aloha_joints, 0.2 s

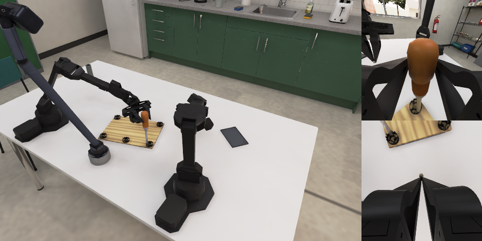R joints 20 -13 130 29 59 91, 297 -295 874, -3 43 -90, 100 8 0, 2. L joints 64 34 82 102 49 64, 192 -155 937, -38 -91 -16, -92 38 2, 37. Camera -491 -757 1633, 68 40 -62, 52 -86 0
[1.126, 0.595, 1.436, 1.773, 0.848, 1.113, 0.55, 0.345, -0.223, 2.265, 0.502, 1.034, 1.586, 0.03]

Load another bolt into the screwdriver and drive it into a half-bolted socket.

[1.126, 0.599, 1.435, 1.772, 0.847, 1.113, 0.48, 0.345, -0.224, 2.265, 0.502, 1.034, 1.586, 0.00]
